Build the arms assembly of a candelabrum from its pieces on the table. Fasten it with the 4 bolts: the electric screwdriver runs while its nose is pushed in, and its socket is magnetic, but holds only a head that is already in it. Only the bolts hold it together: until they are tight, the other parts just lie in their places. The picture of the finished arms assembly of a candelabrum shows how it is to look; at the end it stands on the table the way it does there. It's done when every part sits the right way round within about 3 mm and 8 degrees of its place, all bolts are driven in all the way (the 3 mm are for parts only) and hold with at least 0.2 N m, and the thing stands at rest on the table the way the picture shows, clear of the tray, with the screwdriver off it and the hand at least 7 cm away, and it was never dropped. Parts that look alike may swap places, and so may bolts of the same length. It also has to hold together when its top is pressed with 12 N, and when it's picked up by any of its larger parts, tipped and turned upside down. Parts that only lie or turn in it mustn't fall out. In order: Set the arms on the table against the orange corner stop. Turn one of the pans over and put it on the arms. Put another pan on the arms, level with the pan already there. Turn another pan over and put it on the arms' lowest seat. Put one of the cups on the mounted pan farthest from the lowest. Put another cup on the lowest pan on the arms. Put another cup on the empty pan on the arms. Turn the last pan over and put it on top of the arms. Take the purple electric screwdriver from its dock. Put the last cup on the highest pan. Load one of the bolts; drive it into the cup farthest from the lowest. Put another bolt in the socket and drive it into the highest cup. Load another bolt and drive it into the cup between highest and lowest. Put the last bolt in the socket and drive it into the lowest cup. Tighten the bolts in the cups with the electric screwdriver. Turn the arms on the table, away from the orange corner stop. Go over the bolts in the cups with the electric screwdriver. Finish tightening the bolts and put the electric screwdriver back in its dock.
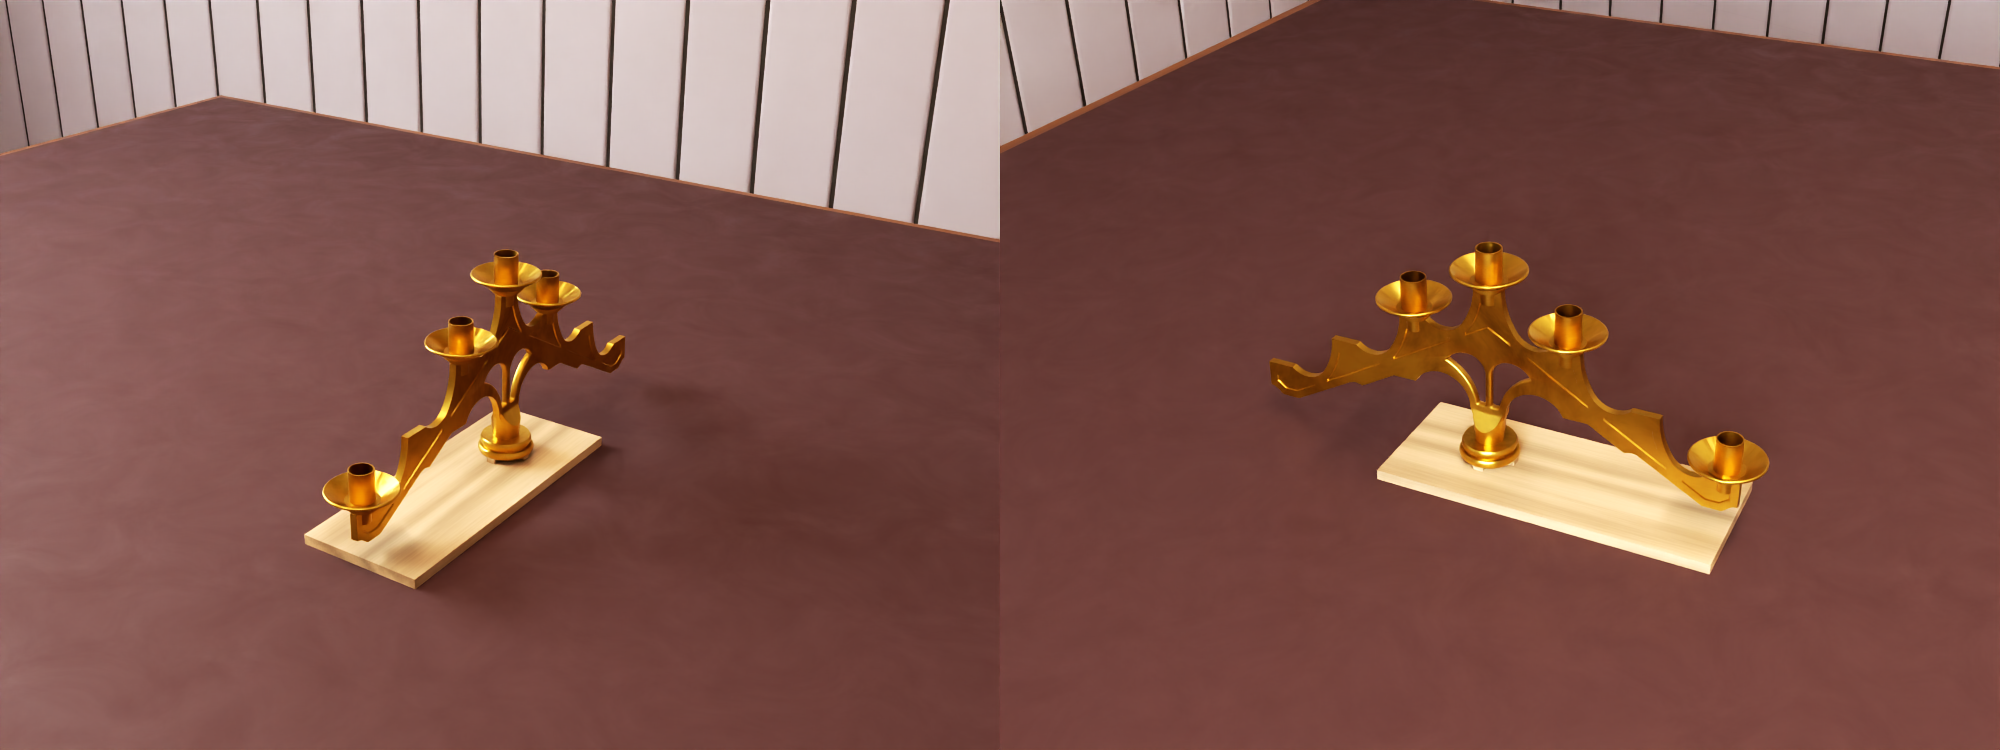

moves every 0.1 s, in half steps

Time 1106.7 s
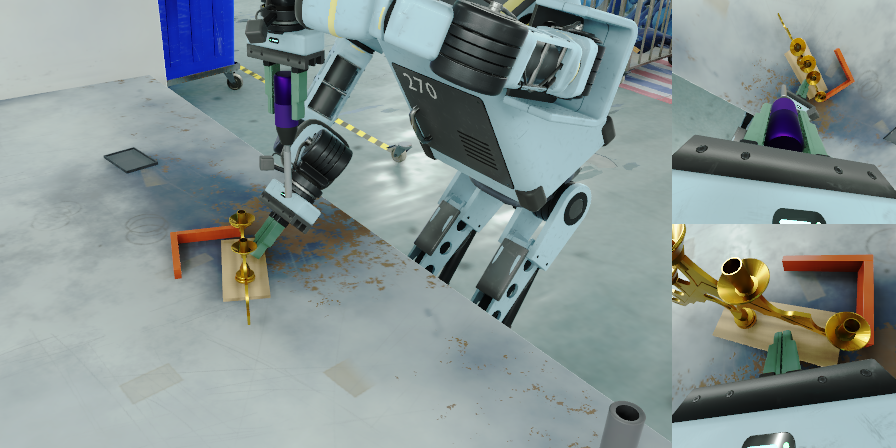C529 R463670526441570459444501583000e481656621 L480602514499600498420501560036e542564473

hold
hold
hold
hold
hold
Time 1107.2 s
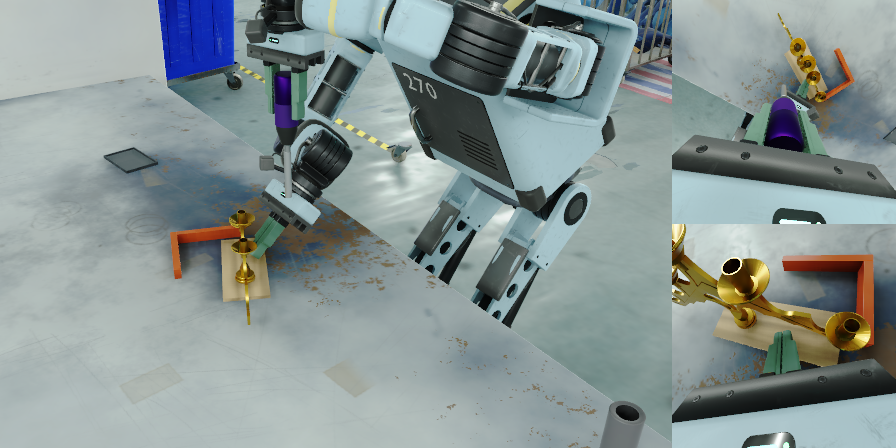C529 R463670526441570459444501583000e481656621 L480602515499600498420501560036e542564473

hold
hold
hold
hold
hold
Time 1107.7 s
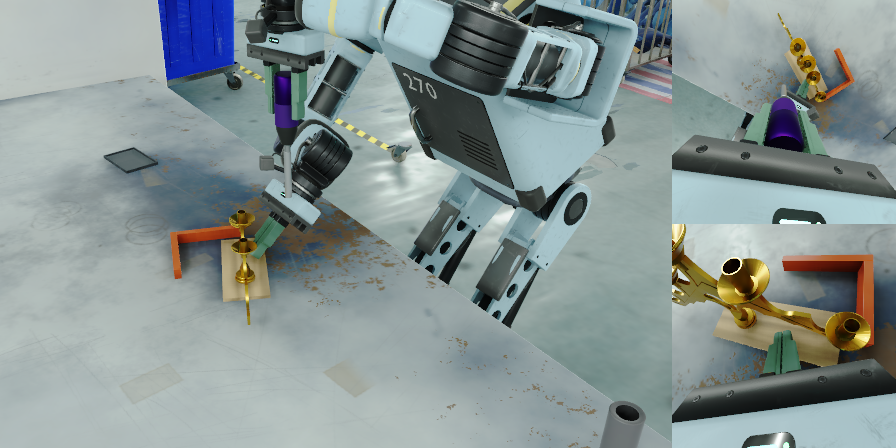C529 R463670526441570459444501583000e481656621 L480602514499600498420501560036e542564473

hold
hold
hold
hold
hold
